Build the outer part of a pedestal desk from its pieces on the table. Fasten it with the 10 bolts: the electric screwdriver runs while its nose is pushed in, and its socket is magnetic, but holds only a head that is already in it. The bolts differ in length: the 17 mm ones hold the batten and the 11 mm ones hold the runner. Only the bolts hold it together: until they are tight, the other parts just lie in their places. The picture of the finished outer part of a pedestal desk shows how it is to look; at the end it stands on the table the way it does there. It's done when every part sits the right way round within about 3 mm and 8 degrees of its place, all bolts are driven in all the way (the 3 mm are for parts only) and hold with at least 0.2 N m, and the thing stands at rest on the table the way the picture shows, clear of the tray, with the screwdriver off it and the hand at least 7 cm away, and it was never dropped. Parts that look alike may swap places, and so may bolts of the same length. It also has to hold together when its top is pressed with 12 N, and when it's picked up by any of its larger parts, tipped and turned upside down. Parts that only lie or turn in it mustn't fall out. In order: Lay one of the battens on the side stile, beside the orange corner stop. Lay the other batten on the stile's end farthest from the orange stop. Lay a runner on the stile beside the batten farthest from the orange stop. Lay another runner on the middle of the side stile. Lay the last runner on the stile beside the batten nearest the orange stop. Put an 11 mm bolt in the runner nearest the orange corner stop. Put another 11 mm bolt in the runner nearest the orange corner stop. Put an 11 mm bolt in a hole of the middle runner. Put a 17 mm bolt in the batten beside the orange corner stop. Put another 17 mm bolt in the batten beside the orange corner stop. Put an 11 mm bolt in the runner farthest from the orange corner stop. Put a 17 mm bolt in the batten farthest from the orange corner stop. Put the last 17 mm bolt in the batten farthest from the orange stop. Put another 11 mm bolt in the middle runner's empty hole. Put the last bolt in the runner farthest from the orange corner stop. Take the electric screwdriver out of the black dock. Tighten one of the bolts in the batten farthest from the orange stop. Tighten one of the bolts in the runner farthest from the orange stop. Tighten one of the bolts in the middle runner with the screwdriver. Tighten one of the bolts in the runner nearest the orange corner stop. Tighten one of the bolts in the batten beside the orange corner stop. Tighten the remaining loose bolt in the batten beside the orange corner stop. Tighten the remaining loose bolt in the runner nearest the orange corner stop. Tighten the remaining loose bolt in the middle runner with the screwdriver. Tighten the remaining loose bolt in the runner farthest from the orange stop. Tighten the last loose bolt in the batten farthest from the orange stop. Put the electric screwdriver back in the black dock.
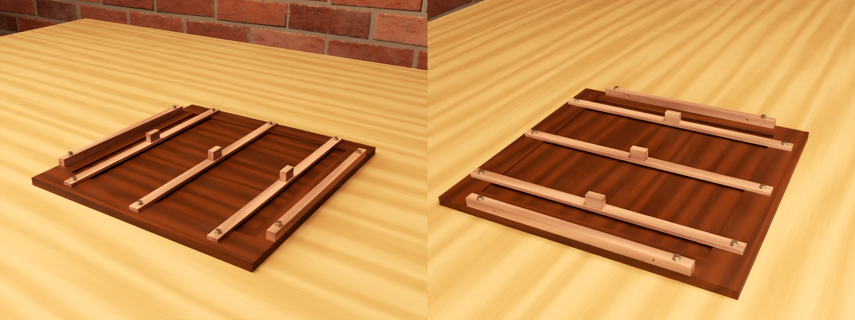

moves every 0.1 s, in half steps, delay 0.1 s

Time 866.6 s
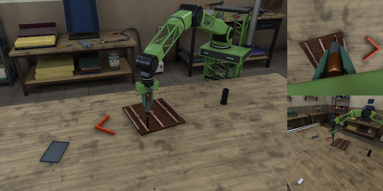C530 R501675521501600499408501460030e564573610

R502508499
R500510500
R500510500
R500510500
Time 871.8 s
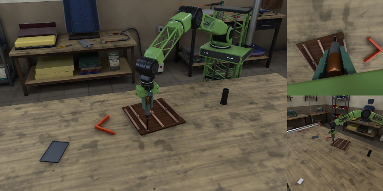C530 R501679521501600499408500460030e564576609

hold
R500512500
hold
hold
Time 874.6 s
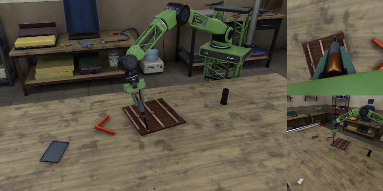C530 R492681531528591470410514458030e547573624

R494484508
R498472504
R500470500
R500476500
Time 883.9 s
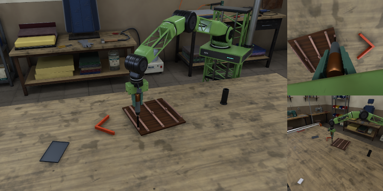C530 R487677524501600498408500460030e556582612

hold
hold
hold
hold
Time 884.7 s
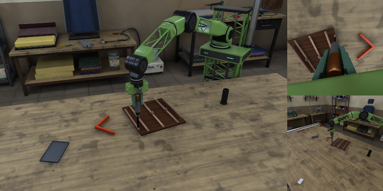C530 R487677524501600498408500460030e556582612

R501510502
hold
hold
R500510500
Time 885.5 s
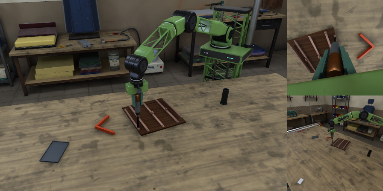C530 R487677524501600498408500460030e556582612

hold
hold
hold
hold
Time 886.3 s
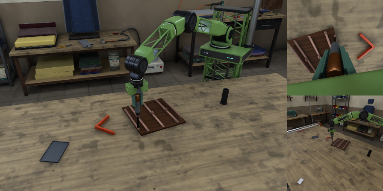C530 R487677524501600498408500460030e556582612

hold
R500510500
hold
hold
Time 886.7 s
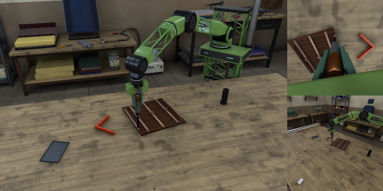C530 R487678524501600498408500460030e556582612

R500510503
hold
hold
hold
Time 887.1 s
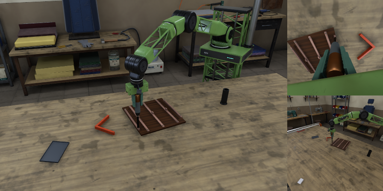C530 R487678524501600498408500460030e556582612

R500512500
hold
hold
hold
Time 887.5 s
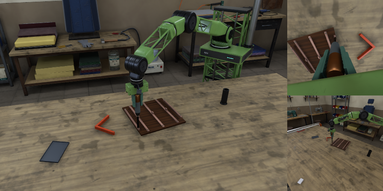C530 R487678524501600498408500460030e556583612

hold
hold
hold
hold
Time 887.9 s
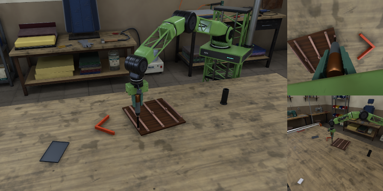C530 R487678524501600498408500460030e556583612

hold
R500510503
R500508503
R498506504499500498500
R497506505499500496500
R492504509496500493500
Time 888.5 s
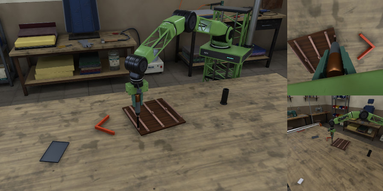C530 R487677525501600497408500460030e556582613

R489506512493500492500
R486506515492500491500
R485508516491500489500
R483510517489500488500
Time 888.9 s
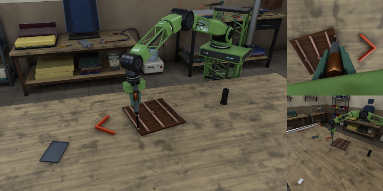C530 R485677527508599491409503460030e552580616

R486508518491500489500
R485510516491502489500
R485510519491502489500
R485510519491500489500
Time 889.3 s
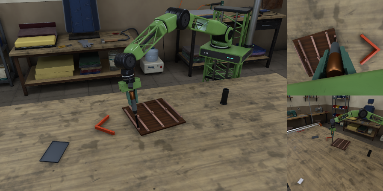C530 R482678530517597481409508459030e546580622

R485512516492500491500
R485512516493500492500
R486508515493500492500
R489502512496500495500
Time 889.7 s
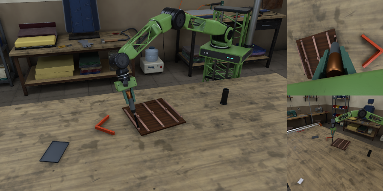C530 R479679533526592471410513458030e540581627

R492492507499500498500
R495478504
R500468500
R500470500
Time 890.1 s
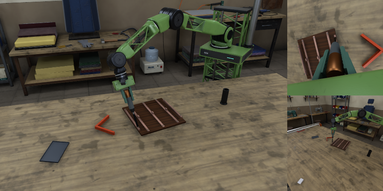C530 R477677535529591469410514458030e539581629

R500478500
R500486500
hold
hold
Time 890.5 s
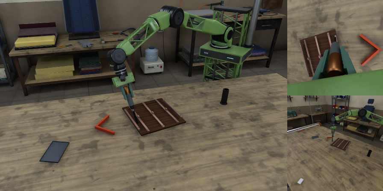C530 R477673535529591469410514458030e539579629

hold
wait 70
R498496504
R495496515504500502500
R491494532508500506500
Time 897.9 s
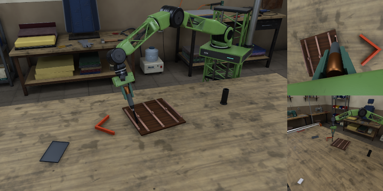C530 R477673536529591469410514458030e539578630

R484492554513500512500
R478486575517500517500
R473484590520500520500
R471484597521500521500
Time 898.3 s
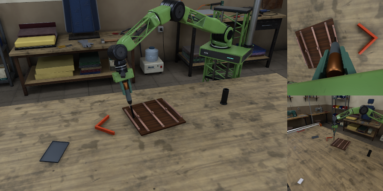C530 R473671548520596479409510459030e540570633

R471484597521500521500
R473488588520500520500
R480496568516500515500
R487502546512500511500
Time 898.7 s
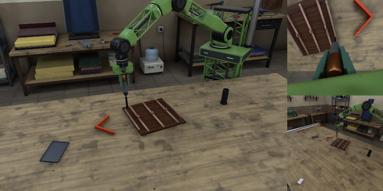C530 R467669568505600493408502460030e543557640

R493506525508500506500
R498504510
R500502503
hold
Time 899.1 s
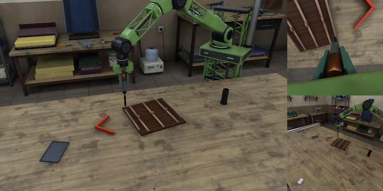C530 R466670572502600497408500460030e543554641

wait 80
R500500500
R500504494
R501510486
R501512489
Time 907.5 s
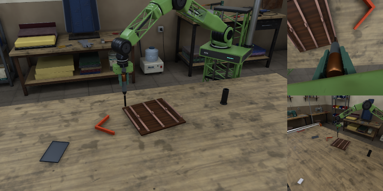C530 R466671572502600497408501460030e543555641

R500512494
R500510500
R500510500
R500508500
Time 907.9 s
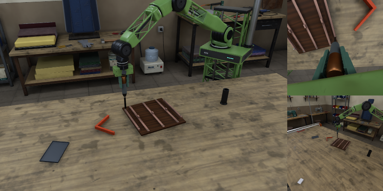C530 R466674570502600497408501460030e543557640

R500508500
R500508500
R500508500
hold
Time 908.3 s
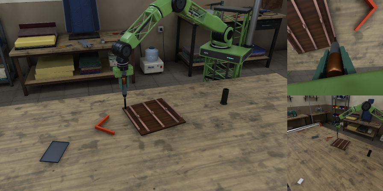C530 R466675571502600497408500460030e542558639

R500508500
hold
hold
hold
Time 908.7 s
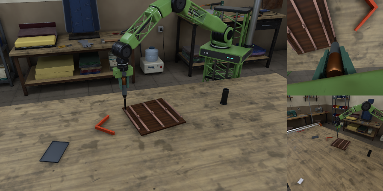C530 R466676571502600497408500460030e542558639

R502506499
hold
R500508500
hold
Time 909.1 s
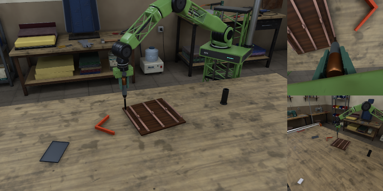C530 R466676570501600497408500460030e542558639

R500506500
hold
R500508500
hold
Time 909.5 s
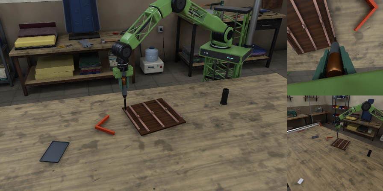C530 R466676570502600497408500460030e542558639

hold
hold
hold
R502508499
